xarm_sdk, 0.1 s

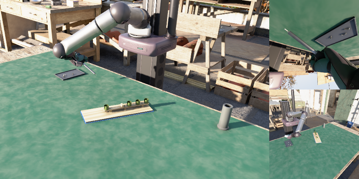R 346 -159 107, -99 -9 10, -5 -43 -90, 0, tips 35 65 102, 20 38 68, 5 37 68, -9 32 64, -22 31 61. Base. Camera 1290 920 604, -71 -54 -44, -62 78 5
arm.set_servo_cartesian([345.7, -158.8, 107.5, -84.0, 24.7, 97.8])
arm.set_gripper_position(0)
arm.move_thumb(34.8, 65.3, 101.9)
arm.move_index(20.0, 38.3, 67.6)
arm.move_middle(5.5, 37.0, 67.5)
arm.move_ring(-8.7, 32.0, 63.5)
arm.move_little(-21.7, 31.0, 60.6)
base.move(0.0, 0.0, 0.0)

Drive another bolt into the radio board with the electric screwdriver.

arm.set_servo_cartesian([321.4, -115.4, 102.9, -90.5, 23.1, 83.0])
arm.move_thumb(33.8, 68.3, 99.0)
arm.move_index(21.9, 46.3, 56.6)
arm.move_middle(5.5, 44.9, 56.9)
arm.move_ring(-9.9, 41.9, 55.4)
arm.move_little(-21.5, 39.8, 49.1)
base.move(0.0, 0.1, 0.0)
